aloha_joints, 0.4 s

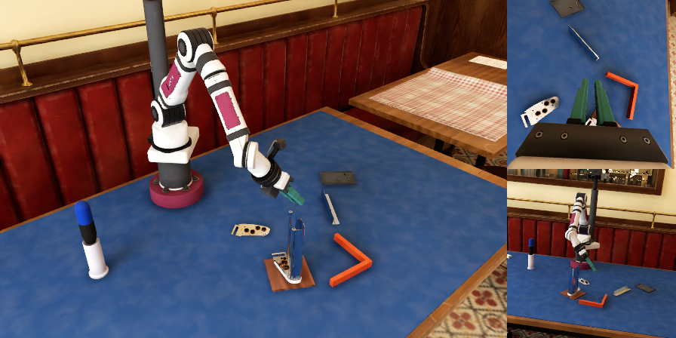R joints 48 34 108 39 61 19, 380 -193 135, 50 40 -77, 77 -61 19, 12. Camera 354 -1134 804, -8 85 -52, 100 9 0
[0.846, 0.593, 1.877, 0.674, 1.061, 0.334, 0.15]

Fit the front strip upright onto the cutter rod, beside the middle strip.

[0.635, 0.635, 1.714, 0.378, 1.036, 0.591, 0.15]
